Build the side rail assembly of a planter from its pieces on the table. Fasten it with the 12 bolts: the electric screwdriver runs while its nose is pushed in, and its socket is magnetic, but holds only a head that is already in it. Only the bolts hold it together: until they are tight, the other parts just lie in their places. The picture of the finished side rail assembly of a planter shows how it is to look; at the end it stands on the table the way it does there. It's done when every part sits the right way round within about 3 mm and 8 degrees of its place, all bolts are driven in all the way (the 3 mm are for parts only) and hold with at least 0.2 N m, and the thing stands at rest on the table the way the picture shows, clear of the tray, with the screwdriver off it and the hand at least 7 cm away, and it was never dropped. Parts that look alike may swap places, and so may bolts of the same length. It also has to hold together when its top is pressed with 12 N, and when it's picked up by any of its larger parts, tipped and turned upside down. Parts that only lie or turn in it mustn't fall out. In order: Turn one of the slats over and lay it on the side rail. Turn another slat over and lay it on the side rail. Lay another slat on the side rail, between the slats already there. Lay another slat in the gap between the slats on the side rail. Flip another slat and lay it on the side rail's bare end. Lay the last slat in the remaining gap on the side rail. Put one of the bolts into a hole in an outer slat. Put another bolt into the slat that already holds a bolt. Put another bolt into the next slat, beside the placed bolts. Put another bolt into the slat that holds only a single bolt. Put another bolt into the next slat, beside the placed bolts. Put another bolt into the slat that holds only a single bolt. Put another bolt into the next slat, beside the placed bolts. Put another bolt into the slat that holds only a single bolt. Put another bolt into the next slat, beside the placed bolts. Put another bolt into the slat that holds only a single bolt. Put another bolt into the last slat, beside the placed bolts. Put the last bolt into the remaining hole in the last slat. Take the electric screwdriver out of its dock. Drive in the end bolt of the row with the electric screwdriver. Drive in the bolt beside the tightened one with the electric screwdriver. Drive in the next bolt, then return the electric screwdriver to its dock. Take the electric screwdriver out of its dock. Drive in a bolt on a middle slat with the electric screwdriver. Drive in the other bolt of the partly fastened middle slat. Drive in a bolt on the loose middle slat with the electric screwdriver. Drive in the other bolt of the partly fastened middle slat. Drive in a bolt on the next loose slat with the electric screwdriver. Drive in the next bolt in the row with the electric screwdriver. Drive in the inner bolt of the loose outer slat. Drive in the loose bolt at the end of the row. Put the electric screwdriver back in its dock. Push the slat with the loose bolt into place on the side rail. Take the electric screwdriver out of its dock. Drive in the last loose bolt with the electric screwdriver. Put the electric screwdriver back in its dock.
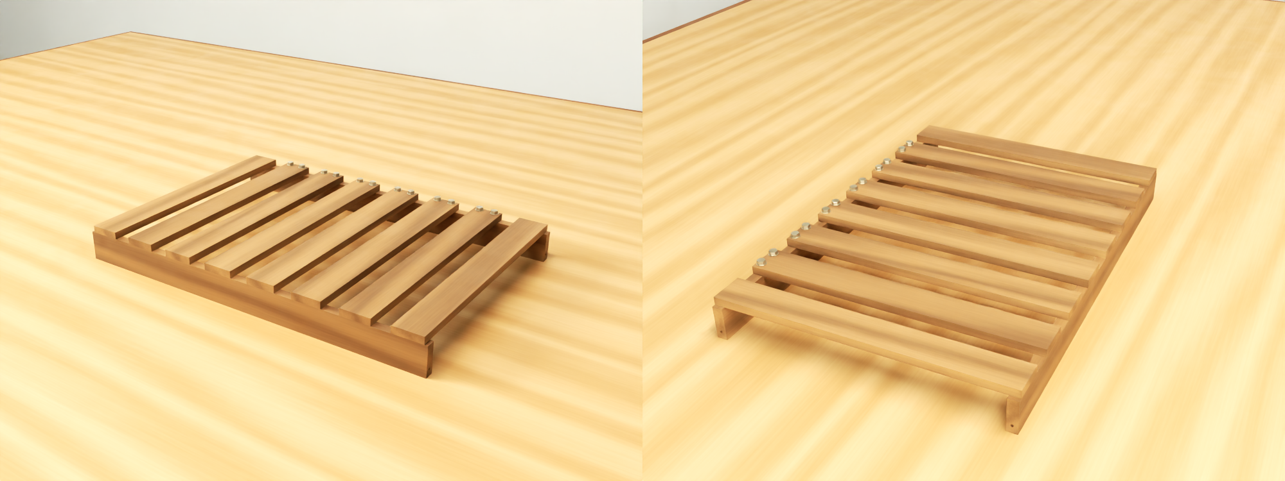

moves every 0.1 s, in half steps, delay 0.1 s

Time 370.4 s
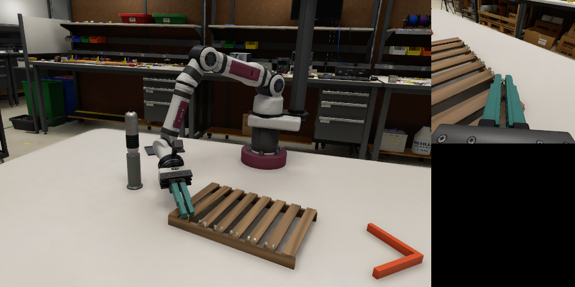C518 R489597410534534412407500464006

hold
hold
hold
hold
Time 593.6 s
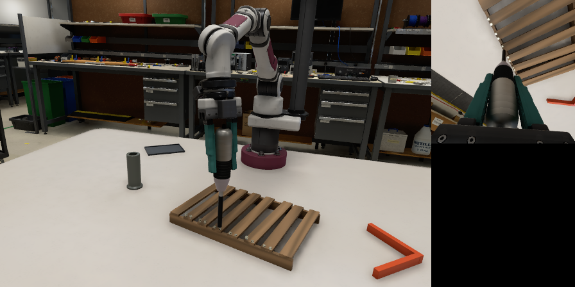C518 R508564401508598483589500545036

hold
hold
hold
hold
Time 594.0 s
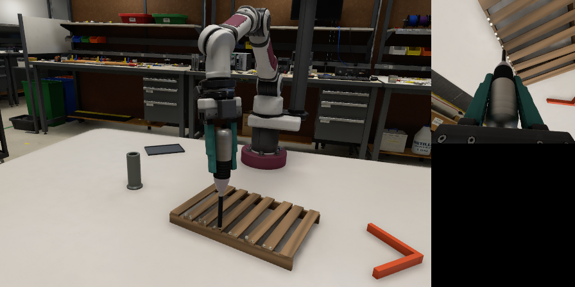C518 R508564401508598483589500545036

hold
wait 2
R500498500
R500494500
hold
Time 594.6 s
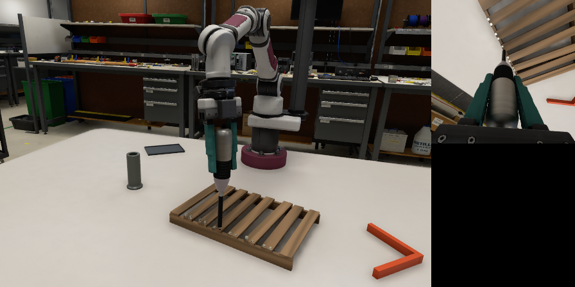C518 R508564401508598484589500545036

R500494503
R499498504
hold
R500500500
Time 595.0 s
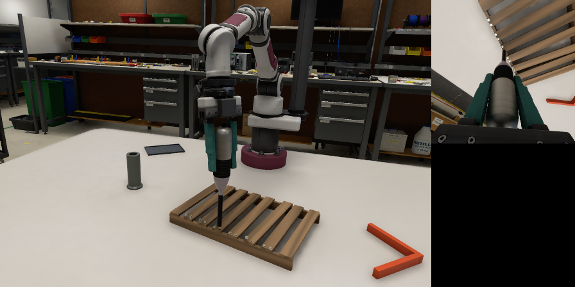C518 R508564401508598484589500545036

R500502500
R499502501
hold
R500502500
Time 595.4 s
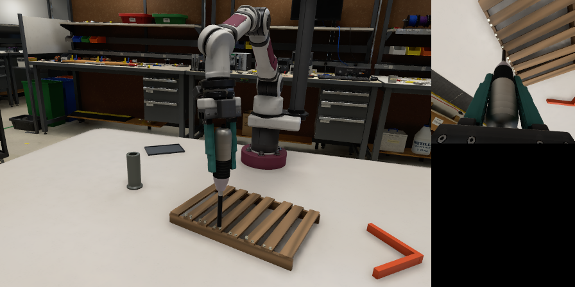C518 R507564401508598483589500545036

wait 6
R500500500
R500498500
R500494500
R506492500
R513492498
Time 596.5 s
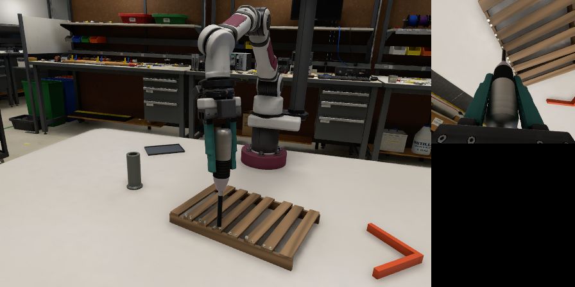C518 R508564401508598484589500545036

R514494497
R511496497501500499500
hold
hold
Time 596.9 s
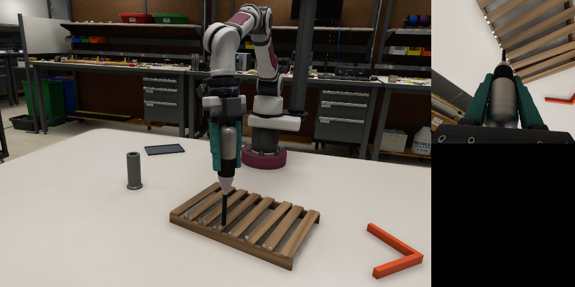C518 R510563401509598484589499545036

hold
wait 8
R497498500
R492500500
R489500500
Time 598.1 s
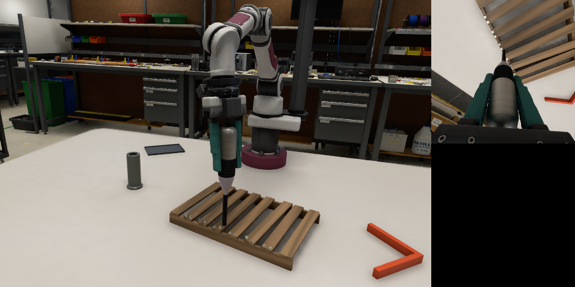C518 R509564401509598484589499545036

R489498500
R493500502
hold
R499502501
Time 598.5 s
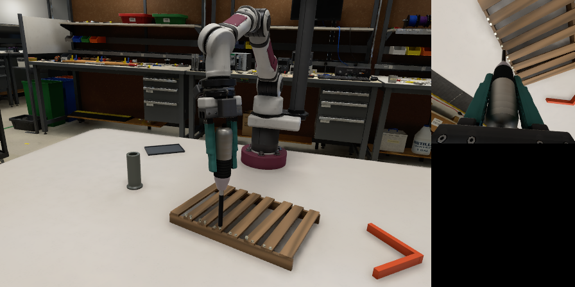C518 R508564401509598484589500545036

R499502501
R500502500
hold
hold
